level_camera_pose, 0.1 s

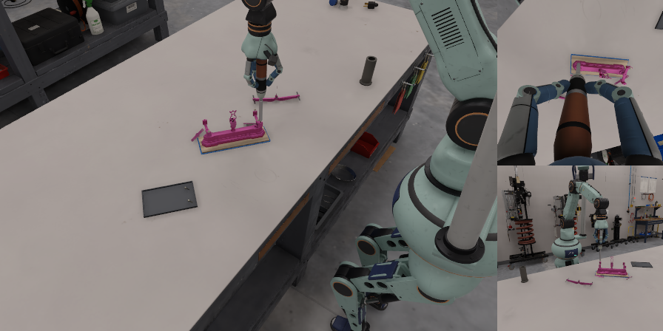R 26 605 905, 1 100 1, -99 1 17, 23, tips 0 -26 145, 15 7 144, -15 6 144. Base. Camera 836, 0 73 69, 100 1 0
R507651476501600501401501517023t500500500i500500500m500500500 B500500500

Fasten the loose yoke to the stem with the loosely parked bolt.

R506651476500600501402501479007t500531482i478477480m518481485
